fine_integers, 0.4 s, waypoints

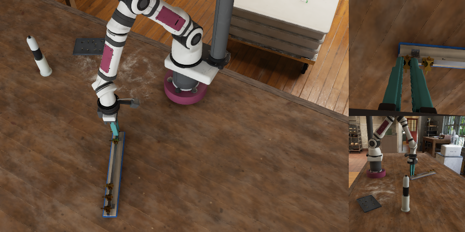R 315 -110 803, 1 0 -100, 88 48 1, 11. Camera 763 382 1848, -48 -27 -84, -49 87 -1
31520,-11005,80345,16015,26945,50,1080

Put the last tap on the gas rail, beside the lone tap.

31470,-10915,80344,16015,26945,49,2580
